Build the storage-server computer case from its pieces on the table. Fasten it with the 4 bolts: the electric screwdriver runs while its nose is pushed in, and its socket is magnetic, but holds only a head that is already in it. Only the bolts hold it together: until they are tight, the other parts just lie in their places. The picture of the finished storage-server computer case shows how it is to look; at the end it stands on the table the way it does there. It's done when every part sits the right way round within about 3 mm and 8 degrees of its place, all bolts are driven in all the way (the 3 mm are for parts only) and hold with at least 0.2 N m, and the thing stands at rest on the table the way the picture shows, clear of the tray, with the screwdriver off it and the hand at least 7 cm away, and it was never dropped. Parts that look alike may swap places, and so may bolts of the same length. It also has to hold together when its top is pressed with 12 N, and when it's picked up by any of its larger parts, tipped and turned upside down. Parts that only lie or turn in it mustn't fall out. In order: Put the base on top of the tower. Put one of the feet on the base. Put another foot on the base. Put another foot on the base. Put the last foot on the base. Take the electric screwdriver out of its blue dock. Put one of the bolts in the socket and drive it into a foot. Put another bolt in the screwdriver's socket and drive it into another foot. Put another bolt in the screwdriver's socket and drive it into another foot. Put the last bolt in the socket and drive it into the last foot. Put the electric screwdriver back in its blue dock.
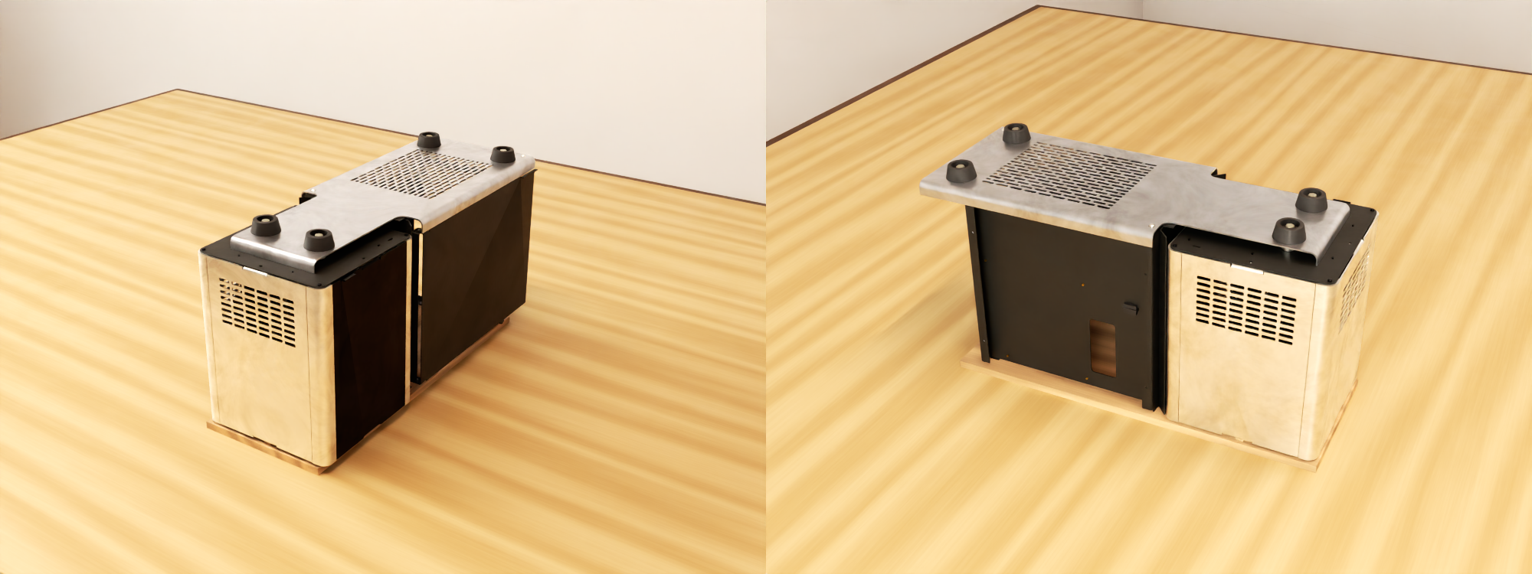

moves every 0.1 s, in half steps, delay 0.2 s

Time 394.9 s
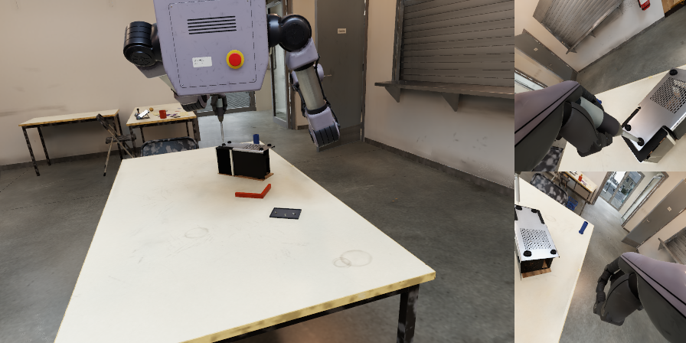C520 R552572623500600501497499600000t516541608i521551609m505544569r488541561l473539555e554569531 L447567676497599510430505429021t515478623i522438625m505446624r488457555l472460550e434537578

hold
hold
hold
hold
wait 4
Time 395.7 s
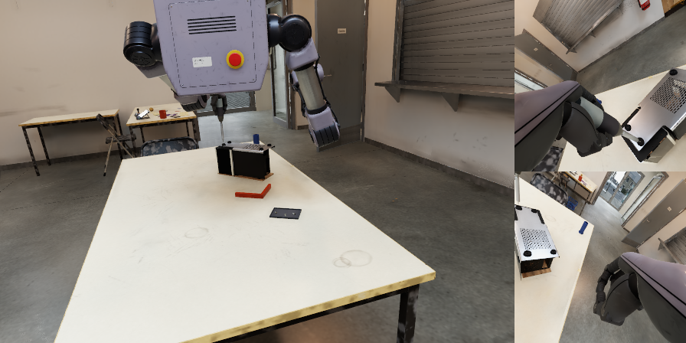C520 R552572623500600501497499600000t516541608i521551609m505544569r488541561l473539555e554569531 L447567676497599510430505429021t515478623i522438625m505446624r488457555l472460550e434537578

L499502503
L500506504
L500508504t506463486
L502508503
L503506501
L502506499
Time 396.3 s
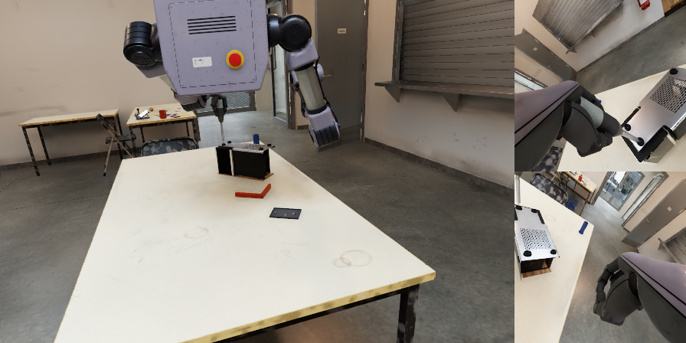C520 R552572623500600501497499600000t516541608i521551609m505544569r488541561l473539555e554569531 L447568677497599510430505429021t515478624i522438625m505446624r488457555l472460550e434537579

L502504499
L500502500
hold
hold
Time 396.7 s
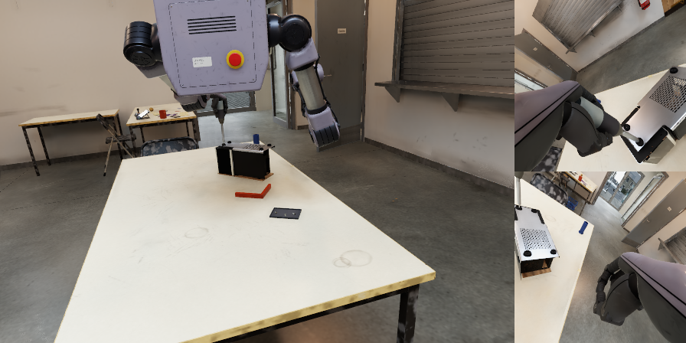C520 R552572623500600501497499600000t516541608i521551609m505544569r488541561l473539555e554569531 L447570677497599510430505429021t515478624i522438625m505446624r488457555l472460550e434537578

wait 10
Lt505463486
hold
hold
hold
hold
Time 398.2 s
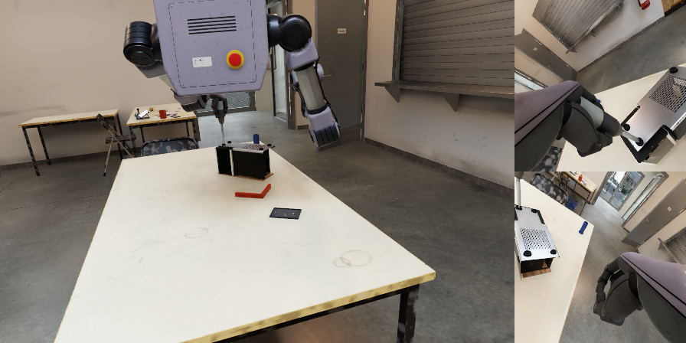C520 R552572623500600501497499600000t516541608i521551609m505544569r488541561l473539555e554569531 L447570677497599510430505429021t515478624i522438625m505446624r488457555l472460550e434537578

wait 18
L498496501
L498498501
L499500503
L501504502
L500504500
L500506500
L500498500
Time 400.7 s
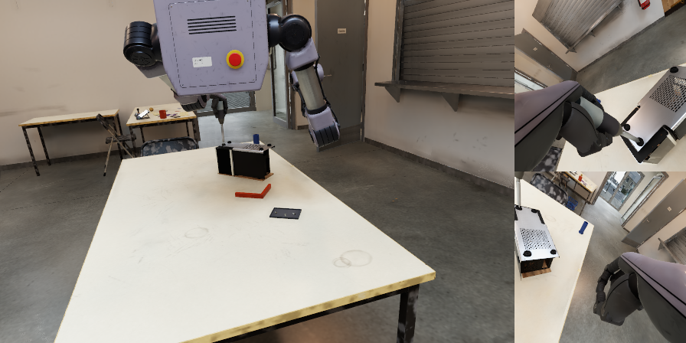C520 R552572623500600501497499600000t516541608i521551609m505544569r488541561l473539555e554569531 L447570677497599510430505429021t515478624i522438625m505446624r488457555l472460550e434537578

hold
hold
hold
hold
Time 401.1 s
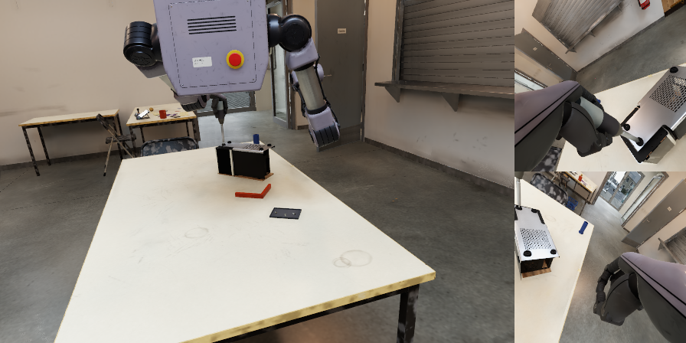C520 R552572623500600501497499600000t516541608i521551609m505544569r488541561l473539555e554569531 L447570677497599510430505429021t515478623i522438625m505446624r488457555l472460550e434537578

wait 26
Lt506463486
hold
hold
hold
hold
hold
L500498500
L499498498
L501496497
L501500497
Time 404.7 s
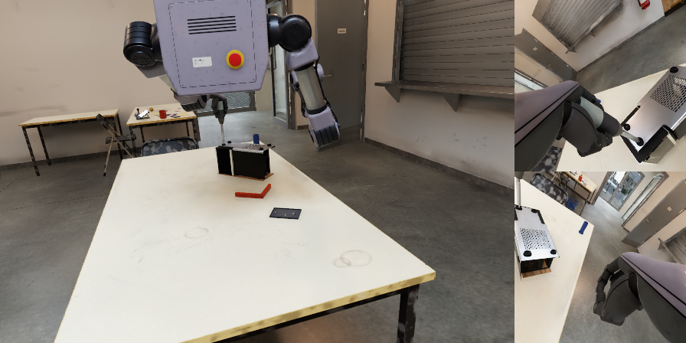C520 R552572623500600501497499600000t516541608i521551609m505544569r488541561l473539555e554569531 L447570677496599510430505429021t515478624i522438625m505446624r488457555l472460550e434537578

L502504499
L501504502
hold
L499496503
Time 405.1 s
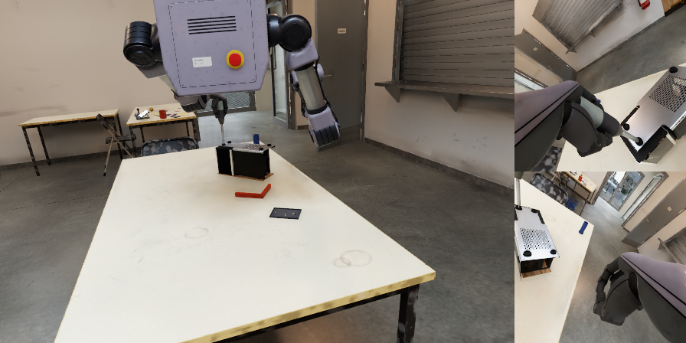C520 R552572623500600501497499600000t516541608i521551609m505544569r488541561l473539555e554569531 L447570677497599510430505429021t515478624i522438625m505446624r488457555l472460550e434538578

L499492503
L498496501
L498502501
L497504499
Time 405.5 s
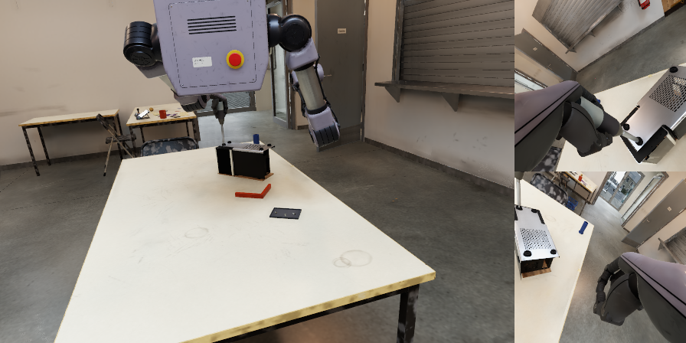C520 R552572623500600501497499600000t516541608i521551609m505544569r488541561l473539555e554569531 L447571677496599510430505429021t515478624i522438625m505446624r488457555l472460550e434537578

hold
hold
L500496500
L502498499
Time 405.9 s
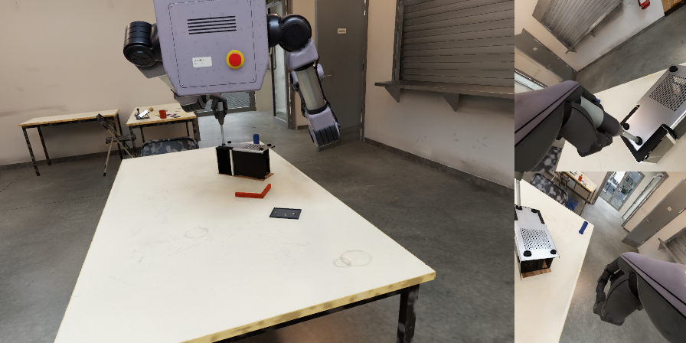C520 R552572623500600501497499600000t516541608i521551609m505544569r488541561l473539555e554569531 L447571677497599510430505429021t515478624i522438625m505446624r488457555l472460550e434538578

L502502499
L502504499
L502502499
L503500501
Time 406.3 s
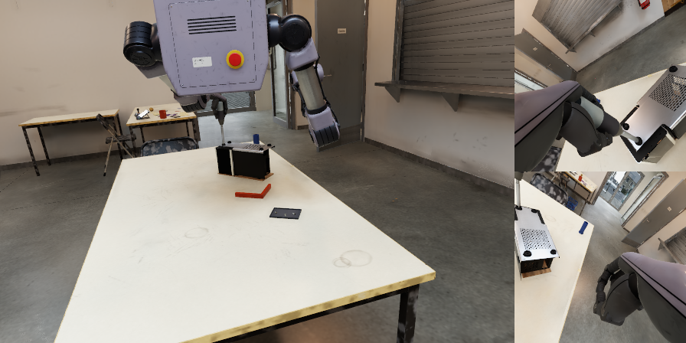C520 R552572623500600501497499600000t516541608i521551609m505544569r488541561l473539555e554569531 L447572677497599510430505429021t515478624i522438625m505446624r488457555l472460550e434538578

L501498502
L501500502
L499502503
hold
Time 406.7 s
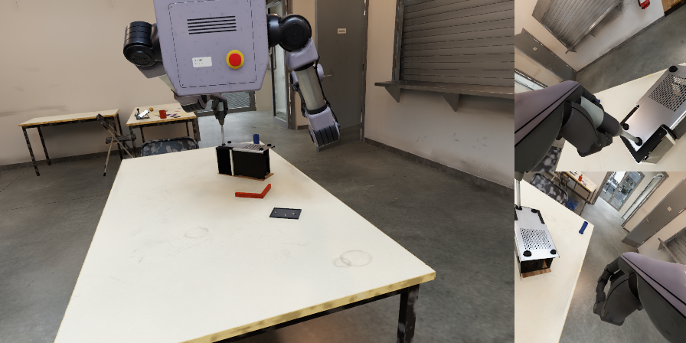C520 R552572623500600501497499600000t516541608i521551609m505544569r488541561l473539555e554569531 L447572677496599510430505429021t515478624i522438625m505446624r488457555l472460550e434538578

L498500501
L497498499
L497496499
L499498498
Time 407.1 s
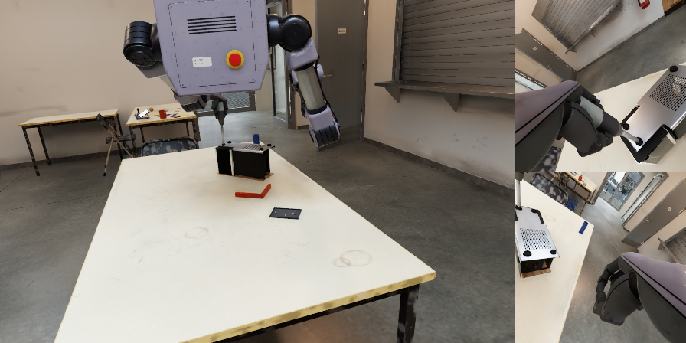C520 R551572623500600501497499600000t516541608i521551609m505544569r488541561l473539555e554569531 L447572677496599510430504429021t515478624i522438625m505446624r488457555l472460550e434537578

L499502498
hold
hold
L502500499
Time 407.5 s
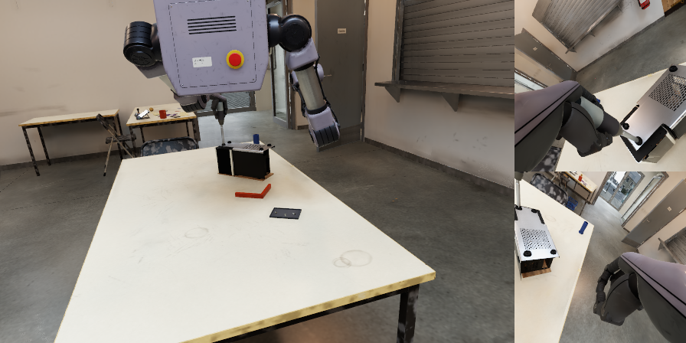C520 R552572623500600501497499600000t516541608i521551609m505544569r488541561l473539555e554569531 L447572677497599510430505429021t515478624i522438625m505446624r488457555l472460550e434538578

L502496499
L503498501
L501502502
hold
L500498500
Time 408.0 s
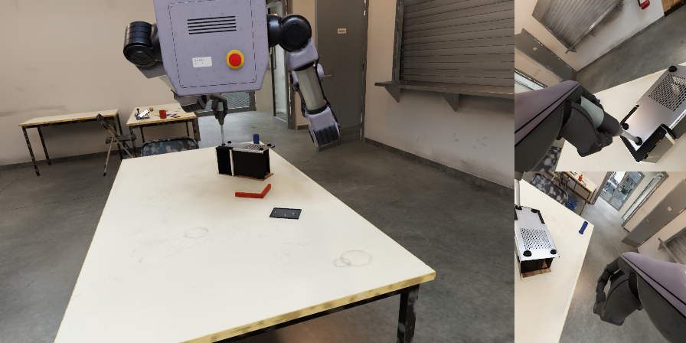C520 R552572623500600501497499600000t516541608i521551609m505544569r488541561l473539555e554569531 L447572677496599510430505429021t515478624i522438625m505446624r488457555l472460550e434538578

hold
hold
hold
hold
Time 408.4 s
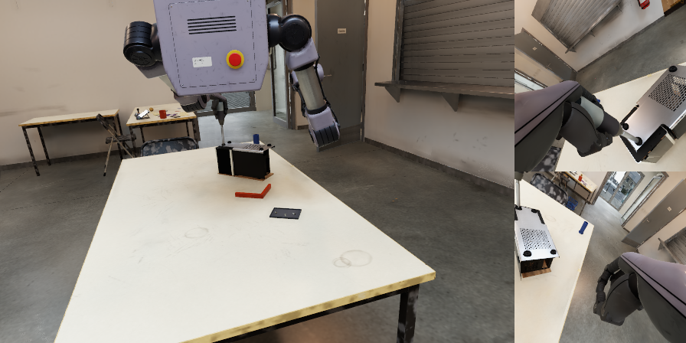C520 R552572623500600501497499600000t516541608i521551609m505544569r488541561l473539555e554569531 L447572677496599510430505429021t515478624i522438625m505446624r488457555l472460550e434538578

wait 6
Lt505463486
hold
hold
hold
hold
hold
